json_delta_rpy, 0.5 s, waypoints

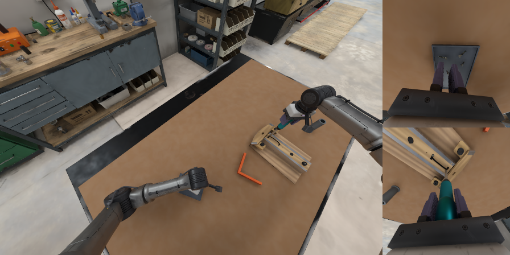R 575 -478 228, 2 0 -100, -1 100 0, 34. L 305 -27 42, 0 0 -100, -88 47 0, 14. Base. Head 0 60. Camera 226 0 763, 50 0 -87, 0 -100 0

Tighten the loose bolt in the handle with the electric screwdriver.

{"right": {"position": {"x": 0.7, "y": -0.2, "z": 2.6}, "rotation": {"roll": 0.1, "pitch": -0.1, "yaw": 0.0}, "grip": 0.00}, "left": {"position": {"x": 0.5, "y": -0.2, "z": 0.1}}}
